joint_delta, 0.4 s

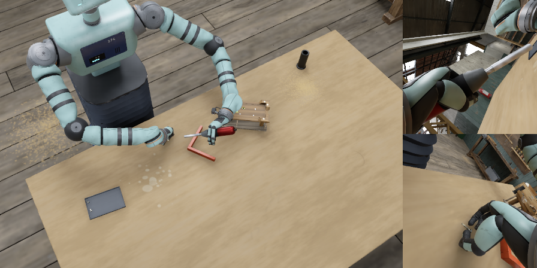R joints 72 18 -75 70 118 -65 -44, 434 88 -2, 0 0 -100, -42 91 0, 5, tips 14 27 90, 15 52 92, 5 36 62. L joints 41 53 -37 76 -29 42 52, 615 204 139, 56 -58 -59, -17 62 -77, 0, tips 12 -35 102, 17 -39 103, 4 -34 101. Torso joints 219. Base. Camera 1260 -231 1492, -44 27 -86, 51 86 0

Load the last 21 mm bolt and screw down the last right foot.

R496496500493498501494495t500504499i500496498m500500498 L502503497502499498504500t505480491i498523484m501503498 B500500500
